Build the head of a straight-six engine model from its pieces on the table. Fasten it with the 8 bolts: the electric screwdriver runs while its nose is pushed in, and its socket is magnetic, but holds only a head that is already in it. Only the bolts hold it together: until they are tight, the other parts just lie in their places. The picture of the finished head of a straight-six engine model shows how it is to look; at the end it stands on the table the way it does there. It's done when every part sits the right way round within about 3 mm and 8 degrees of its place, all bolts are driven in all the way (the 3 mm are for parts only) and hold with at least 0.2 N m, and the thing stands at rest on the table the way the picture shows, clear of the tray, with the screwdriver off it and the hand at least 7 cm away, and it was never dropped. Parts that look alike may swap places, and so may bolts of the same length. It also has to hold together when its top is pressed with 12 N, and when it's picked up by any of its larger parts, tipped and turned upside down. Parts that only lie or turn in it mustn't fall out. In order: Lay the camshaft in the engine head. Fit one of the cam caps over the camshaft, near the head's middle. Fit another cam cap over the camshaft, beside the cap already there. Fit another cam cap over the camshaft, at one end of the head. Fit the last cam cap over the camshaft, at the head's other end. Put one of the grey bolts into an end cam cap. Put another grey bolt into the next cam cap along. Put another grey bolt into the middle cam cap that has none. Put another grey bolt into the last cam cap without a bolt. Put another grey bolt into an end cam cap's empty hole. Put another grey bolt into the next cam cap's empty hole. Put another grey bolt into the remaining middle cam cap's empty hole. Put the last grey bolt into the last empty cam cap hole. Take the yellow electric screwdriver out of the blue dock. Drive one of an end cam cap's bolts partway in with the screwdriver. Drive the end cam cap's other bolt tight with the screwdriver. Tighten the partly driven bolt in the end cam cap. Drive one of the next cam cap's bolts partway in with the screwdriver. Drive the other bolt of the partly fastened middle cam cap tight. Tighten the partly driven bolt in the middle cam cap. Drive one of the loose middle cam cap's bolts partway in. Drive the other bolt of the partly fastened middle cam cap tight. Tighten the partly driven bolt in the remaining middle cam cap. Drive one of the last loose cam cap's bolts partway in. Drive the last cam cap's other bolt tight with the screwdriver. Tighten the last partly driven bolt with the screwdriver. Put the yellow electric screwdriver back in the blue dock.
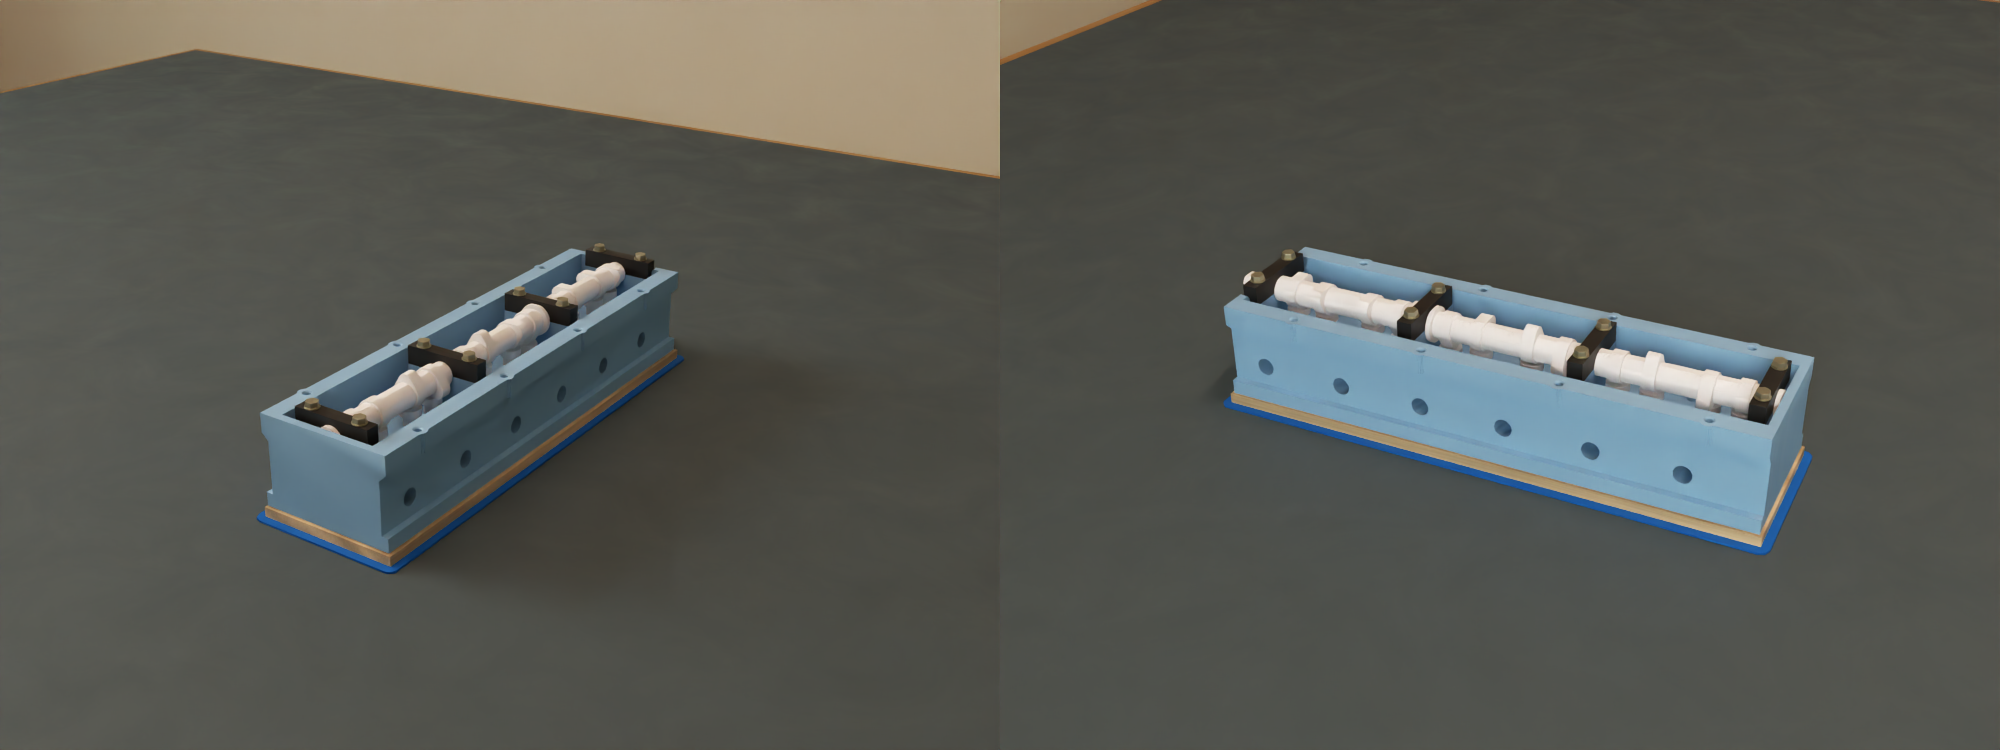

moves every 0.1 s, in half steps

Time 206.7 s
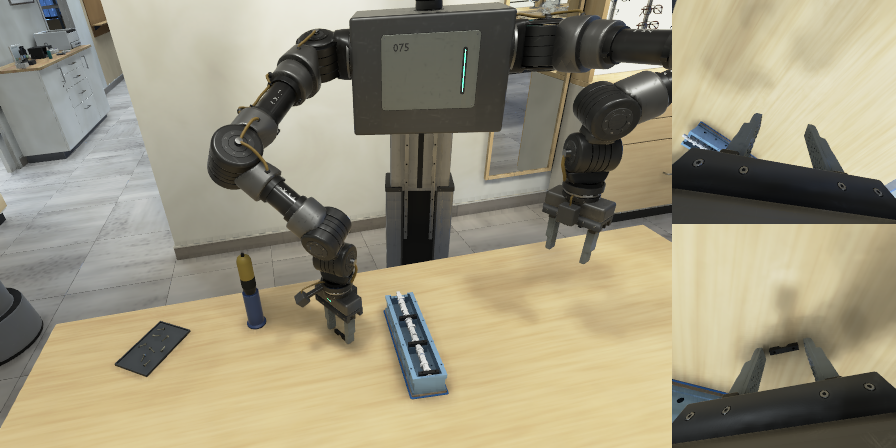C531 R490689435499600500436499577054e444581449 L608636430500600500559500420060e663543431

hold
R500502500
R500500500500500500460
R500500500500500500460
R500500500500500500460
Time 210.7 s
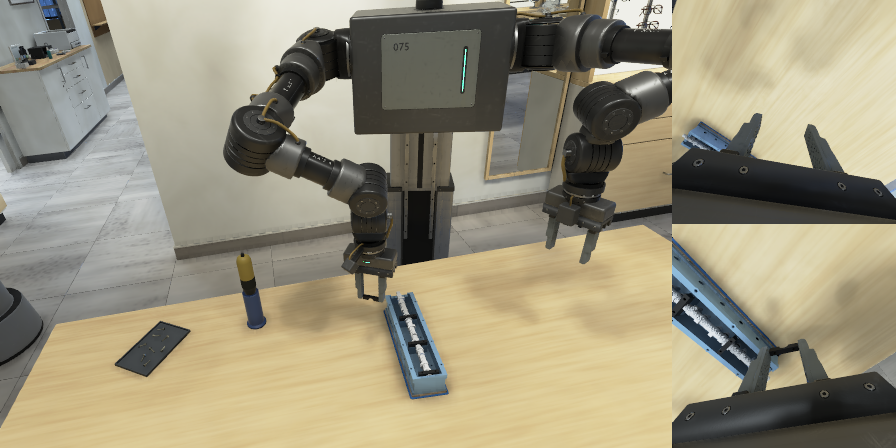C531 R511670445500600500404500529039e459570440 L608637430500600500559500420060e663543431

R566492534500450500500
R555502530500456500500
R546510525500464500500e554508491
R534516518501474498500
R521518512501484498500
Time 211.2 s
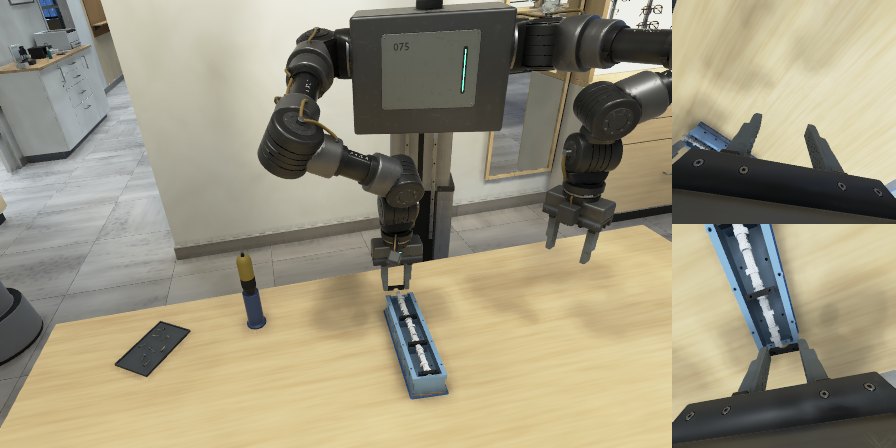C531 R525671453500600500400500493039e474571437 L608636430500600500559500420060e663543431

R509516505500492500500
R501512503
R499508502
hold
hold
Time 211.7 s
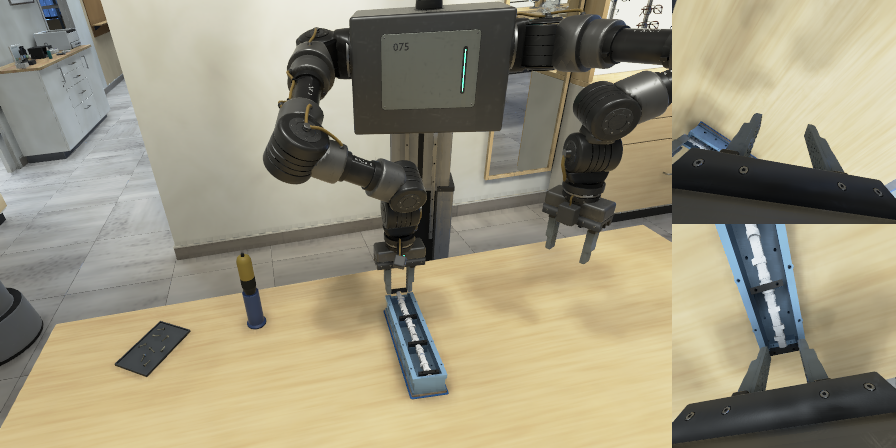C531 R526674453500600500401500489039e476574437 L608636430500600500559500420060e663543431

R500500500
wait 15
R502502501
R502504501
R501506503
R501508503
R502508501
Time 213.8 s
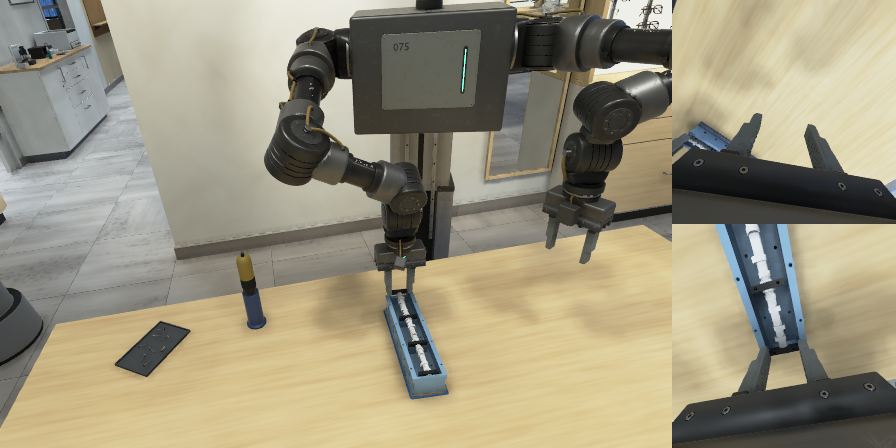C531 R526675454499600500401499489039e476575437 L608636430500600500559500420060e663543431

hold
R500502500
R500502500
R500502500
hold
